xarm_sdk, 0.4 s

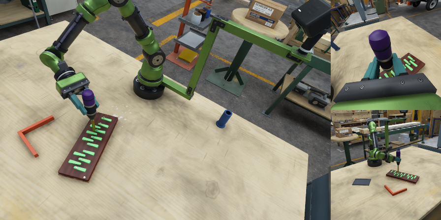R 386 2 940, 14 91 -40, 99 -15 1, 37. Camera 654 378 1460, -62 -24 -74, -53 83 18
arm.set_servo_cartesian([385.8, 1.9, 939.6, 179.1, -66.6, 82.0])
arm.set_gripper_position(335)

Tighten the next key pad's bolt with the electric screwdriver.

arm.set_servo_cartesian([374.5, 3.1, 936.9, 179.1, -66.7, 81.9])
arm.set_gripper_position(1)
